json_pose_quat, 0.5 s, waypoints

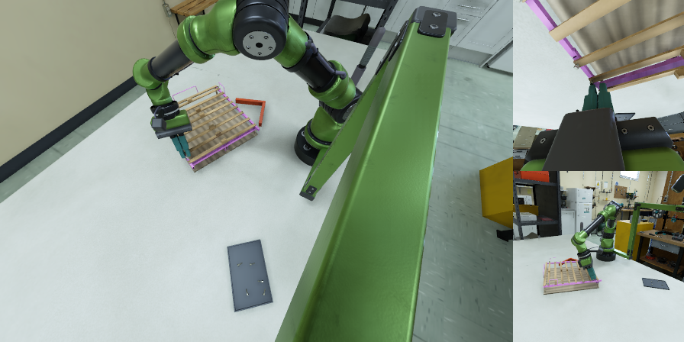R 364 283 74, -28 28 -92, -62 -78 -5, 6. Camera 12 444 528, 23 -41 -88, -87 -49 0
{"arm": {"position": [0.364, 0.283, 0.074], "rotation": [0.087, -0.926, 0.320, 0.179], "gripper": 0.006}}

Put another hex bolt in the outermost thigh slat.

{"arm": {"position": [0.357, 0.288, 0.072], "rotation": [0.087, -0.926, 0.316, 0.187], "gripper": 0.000}}
